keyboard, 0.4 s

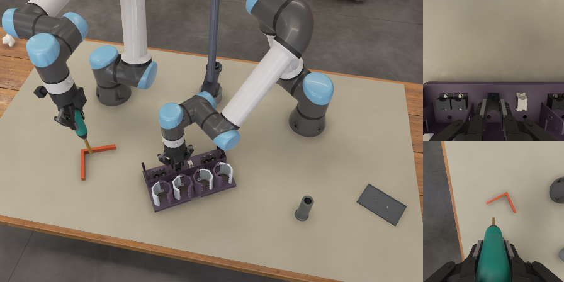R -409 916 746, 2 100 0, 27 -1 96, 36. L -122 1200 769, 1 100 0, 94 -1 34, 20. Camera 2011, 0 81 59, 100 0 0

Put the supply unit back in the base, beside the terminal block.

R> x9 L> r1 z15
